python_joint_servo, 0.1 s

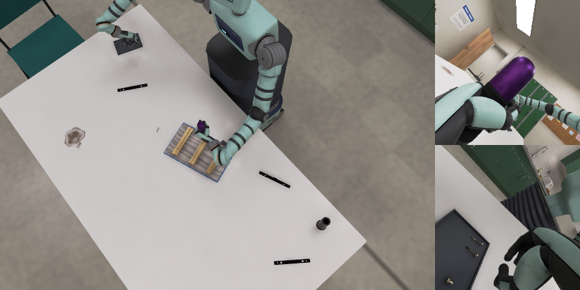R joints 67 73 -87 56 -85 117 -23, 430 -457 52, 8 23 -97, -84 54 6, 1, tips 15 30 91, 15 50 92, 5 37 62. L joints 32 20 13 70 163 -127 53, 455 198 184, -65 -74 16, -76 64 -15, 0, tips 31 -52 87, 16 -28 63, 5 -27 62. Torso joints 220. Base. Camera 833 875 1909, -19 -29 -94, -76 65 -5
right.servo_j([1.165, 1.270, -1.514, 0.976, -1.481, 2.036, -0.401])
right.gripper.move(0.001)
right.move_thumb(0.015, 0.030, 0.091)
right.move_index(0.015, 0.050, 0.092)
right.move_middle(0.005, 0.037, 0.062)
left.servo_j([0.551, 0.354, 0.234, 1.230, 2.849, -2.212, 0.930])
left.gripper.move(0.000)
left.move_thumb(0.031, -0.052, 0.087)
left.move_index(0.016, -0.028, 0.063)
left.move_middle(0.005, -0.027, 0.062)
torso.move(0.220)
base.move(0.000, 0.000, 0.000)

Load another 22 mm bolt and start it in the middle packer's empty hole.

right.servo_j([1.216, 1.225, -1.616, 0.990, -1.638, 2.063, -0.386])
right.move_thumb(0.015, 0.029, 0.091)
left.servo_j([0.550, 0.349, 0.232, 1.214, 2.861, -2.214, 0.932])
left.move_thumb(0.028, -0.063, 0.080)
left.move_index(0.017, -0.038, 0.042)
left.move_middle(0.004, -0.038, 0.047)
